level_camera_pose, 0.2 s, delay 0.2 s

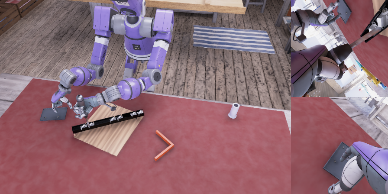R -491 1031 956, 17 98 -6, -97 16 -18, 50, tips 15 2 125, 15 92 125, 6 44 74, -10 40 66. L -353 894 774, -50 11 -86, 85 -15 -51, 0, tips 36 -64 103, 20 -36 70, 5 -35 69, -9 -32 65. Base. Camera 1082, 0 70 72, 100 1 0
R377758489517598494403516482050t500500500i500500500m500500500r500500500 L412724444450511414585485449000t500500500i500500500m500500500r500500500 B500500500

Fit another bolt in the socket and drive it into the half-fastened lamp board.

R377758489517598494403516482051t501501499m500500499r500500499 L411723444450510414585484449000t499498499i501492488m501491490r499489488
